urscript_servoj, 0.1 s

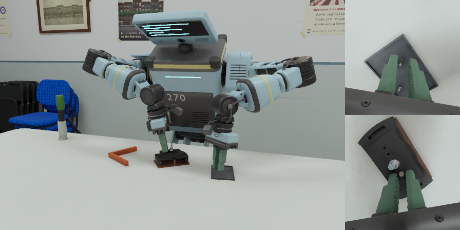R joints 133 14 -114 98 -75 57 -28, 462 16 62, -6 20 -98, 96 27 0, 12. L joints -50 134 65 107 88 -66 -158, 512 227 37, 7 -6 -100, -61 -79 0, 16. Torso joints 350. Base. Camera 1408 363 397, -93 -31 -20, -32 95 0
servoj([2.3149, 0.2363, -1.9826, 1.7138, -1.3051, 1.0006, -0.4904]) # right
rq_move(227) # right
servoj([-0.8781, 2.3363, 1.1363, 1.8617, 1.5445, -1.1458, -2.7539]) # left
rq_move(218) # left
set_torso([0.350])
set_base([0.000, 0.000, 0.0000])

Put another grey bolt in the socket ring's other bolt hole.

servoj([-0.8979, 2.3490, 1.1246, 1.8492, 1.5285, -1.1228, -2.7567]) # left
rq_move(227) # left
set_base([0.000, 0.000, 0.0001])
